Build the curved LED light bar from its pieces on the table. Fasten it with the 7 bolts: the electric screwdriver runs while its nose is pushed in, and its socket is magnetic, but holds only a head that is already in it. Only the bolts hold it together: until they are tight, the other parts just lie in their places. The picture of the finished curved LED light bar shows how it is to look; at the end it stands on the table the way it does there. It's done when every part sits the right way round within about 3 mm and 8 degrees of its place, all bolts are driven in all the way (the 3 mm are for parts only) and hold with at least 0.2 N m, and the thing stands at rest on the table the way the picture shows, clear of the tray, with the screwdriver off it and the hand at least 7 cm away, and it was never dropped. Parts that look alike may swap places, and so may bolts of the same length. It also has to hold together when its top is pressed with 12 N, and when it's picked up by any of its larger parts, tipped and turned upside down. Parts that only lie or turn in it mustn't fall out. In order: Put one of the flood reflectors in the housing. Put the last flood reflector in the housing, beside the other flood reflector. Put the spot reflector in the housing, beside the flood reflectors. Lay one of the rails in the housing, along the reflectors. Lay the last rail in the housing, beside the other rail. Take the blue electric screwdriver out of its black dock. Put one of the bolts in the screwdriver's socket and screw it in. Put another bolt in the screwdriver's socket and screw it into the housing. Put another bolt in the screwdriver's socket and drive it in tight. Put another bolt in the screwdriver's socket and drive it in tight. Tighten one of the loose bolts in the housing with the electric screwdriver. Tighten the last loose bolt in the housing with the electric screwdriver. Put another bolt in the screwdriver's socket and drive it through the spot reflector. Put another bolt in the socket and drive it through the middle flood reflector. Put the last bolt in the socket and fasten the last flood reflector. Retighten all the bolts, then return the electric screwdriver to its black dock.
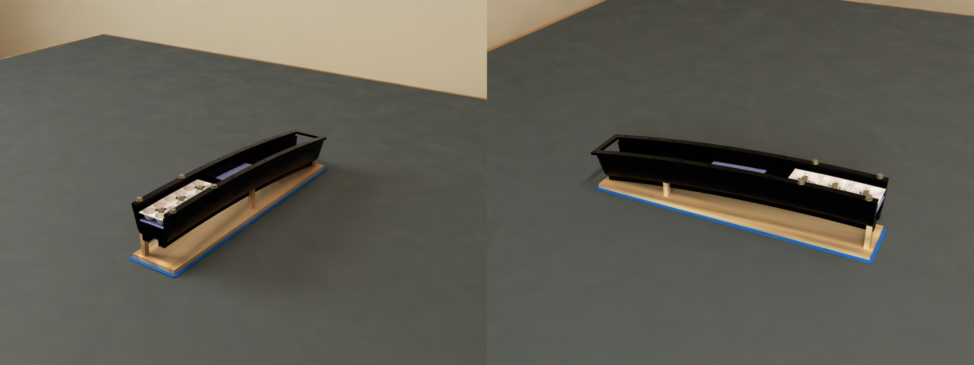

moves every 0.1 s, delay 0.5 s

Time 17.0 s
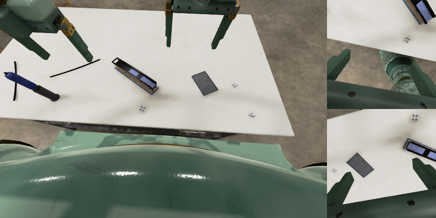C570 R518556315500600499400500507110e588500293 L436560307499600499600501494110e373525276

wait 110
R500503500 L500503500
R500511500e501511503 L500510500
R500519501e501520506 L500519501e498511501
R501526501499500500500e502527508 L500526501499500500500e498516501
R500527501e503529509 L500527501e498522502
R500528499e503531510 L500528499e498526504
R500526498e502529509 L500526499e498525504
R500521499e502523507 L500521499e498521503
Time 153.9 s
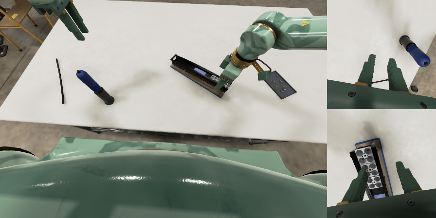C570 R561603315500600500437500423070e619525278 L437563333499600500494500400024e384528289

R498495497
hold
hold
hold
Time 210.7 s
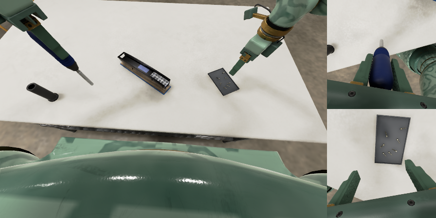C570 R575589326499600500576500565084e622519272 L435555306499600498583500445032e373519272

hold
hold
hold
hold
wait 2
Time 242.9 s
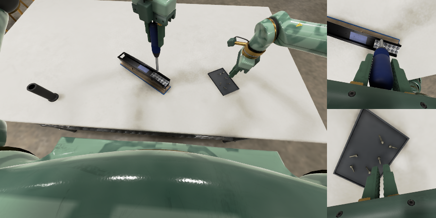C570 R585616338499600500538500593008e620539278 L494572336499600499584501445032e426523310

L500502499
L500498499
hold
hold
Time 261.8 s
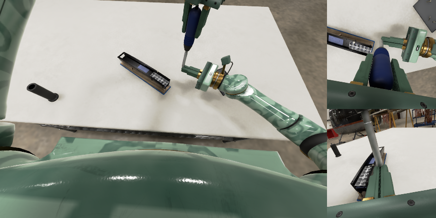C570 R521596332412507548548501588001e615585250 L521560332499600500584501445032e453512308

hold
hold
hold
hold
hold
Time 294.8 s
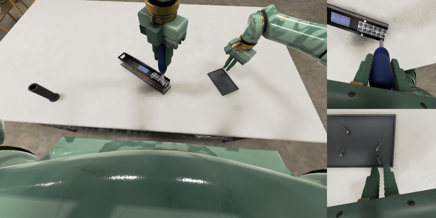C570 R582618351499600499441500581010e611546285 L500574318499600499584500445032e428519310

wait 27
R500500499502500497500
R500500499504500494500
R500502498508500489500 L500500499
R500505498512500485500 L500501499
R499507498513500483500 L500502499
R498507498513500483500 L499503500
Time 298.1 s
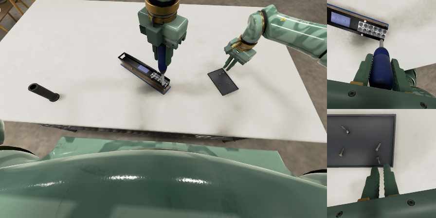C570 R582618351500600500441500581010e611545285 L500574318499600499584500445032e428519310

R498507498510500487500 L499503500
R499506498506500492500 L499503500
R500504499502500496500
R500503499501500498497
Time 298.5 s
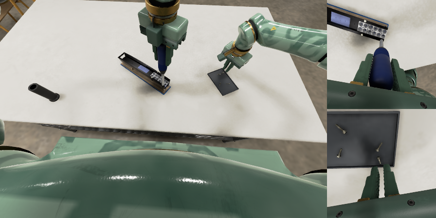C570 R583620350520597515441500581010e612545285 L500574318499600500584501445032e428519310

hold
hold
R499501500498500502500 L500503500
R498501499497500504500
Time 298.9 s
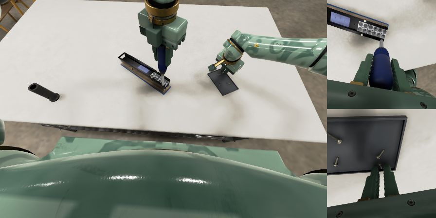C570 R582623350533591524441499581010e610546286 L500574319499600499584500445032e427519310

R496502499494500508500
R495502499491500512500
R494503499489500515500
R494503499488500517500
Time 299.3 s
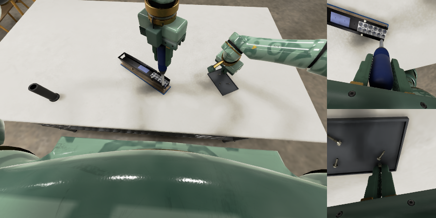C570 R582623350533591524441500581004e610546286 L500574319499600499584500445032e427519310

R495503498489500516500
R497503499491500512500
R498502499495500507500
R499502500498500504495
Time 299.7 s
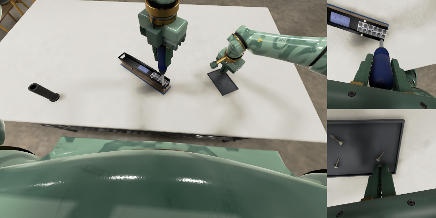C570 R580623349515598511442500581004e611547286 L500575319499600499584501445032e427519310

hold
L499503499
hold
hold
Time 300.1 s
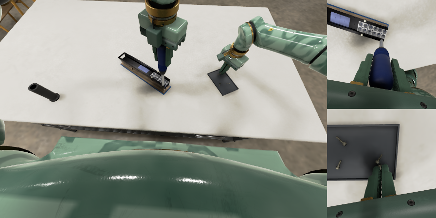C570 R579624349500600500442500581004e610548286 L500575318499600499584500445032e427519310

L500502500
hold
hold
hold
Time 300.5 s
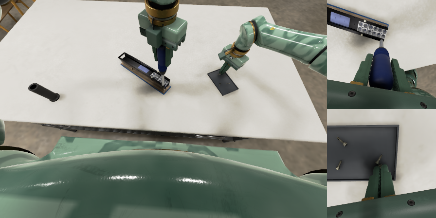C570 R579624349499600500442500581002e610549286 L500575318499600500584500445032e427519310

hold
R500500500
R500498500 L499503500
R499494499500500501500
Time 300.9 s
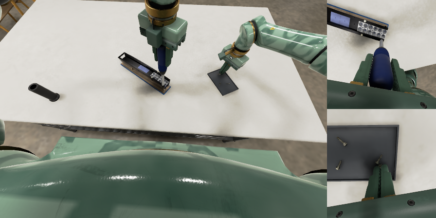C570 R579624349499600500442500581002e610549286 L500575318499600500584501445032e427519310

R496489498501502503500 L499503500
R487487496504507508500
R478486494507512514500
R465485492509518523500
R454484490509523531500
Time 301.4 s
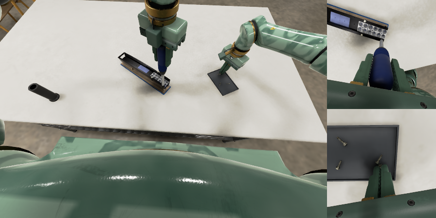C570 R579623349498600500442499581002e611548285 L500575318499600499584500445032e427519310

R448483489508525536500
R446483489506525540500
R445481487503523543500 L500503500
R446479485501520545500
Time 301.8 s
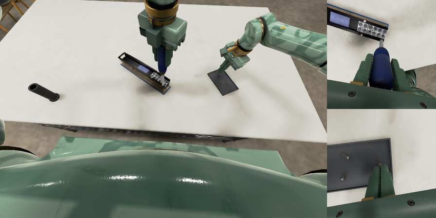C570 R570617346480597510458482589002e617550279 L500575318499600499584500445032e427519310

R447477484499517545500 L500503499
R449476484497515546500
R456479486496511541500
R465484489496507535500
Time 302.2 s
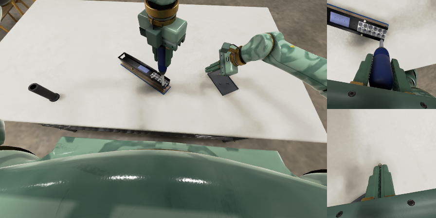C570 R548610342439573532507465593002e623561266 L500575319499600499584500445032e427520310

R476489492497504525500 L500504500
R485493494498502516500
R492496497499501509500
R497499499
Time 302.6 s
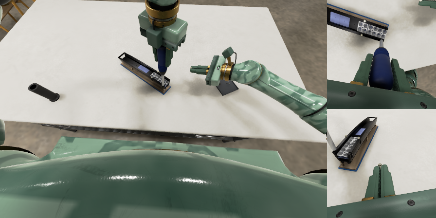C570 R528601335415528545543485589002e620577255 L500575318499600500584501445032e427519310

hold
hold
L500504500
hold
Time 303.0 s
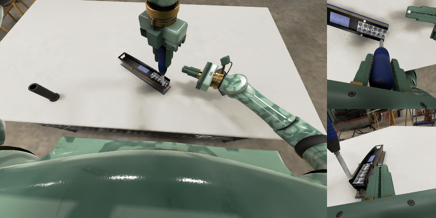C570 R521597333413507548548500588002e613589249 L500575318499600500584501445032e428520310

hold
L499503500
hold
hold
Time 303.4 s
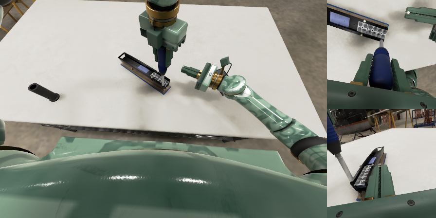C570 R521598333413506548548501588002e612590248 L500576318499600499584501445032e428520310

hold
hold
L499504500
hold
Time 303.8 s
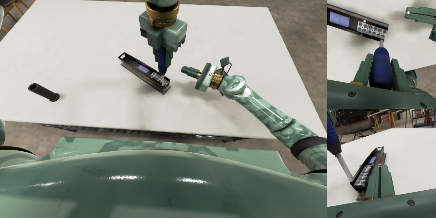C570 R521598333413506548548501588002e612590248 L500576319499600499584500445032e427520310

hold
L500503500
hold
hold
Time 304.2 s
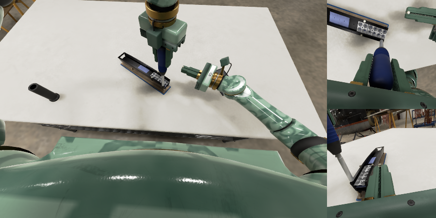C570 R521598333413506548548501588002e612590248 L500576319499600499584500445032e427520310

hold
L499503499
hold
hold
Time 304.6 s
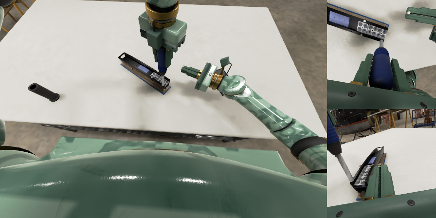C570 R521598333413506548548501588002e612590248 L500576319499600499584500445032e428520310

hold
hold
hold
hold
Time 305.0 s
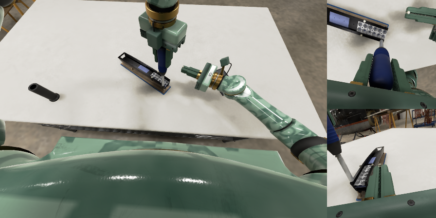C570 R521598333413506548548501588002e612590248 L500576318499600500584500445032e427520310

hold
hold
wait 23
L500501500
L500499500
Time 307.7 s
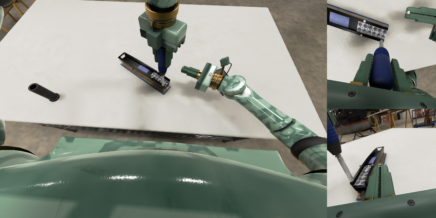C570 R521598333413506548548501588002e612590248 L500576318499600500584500445032e427520310

L499497500
L499494500
L500488500
L504482502
L511480506
L519478513
L528475518
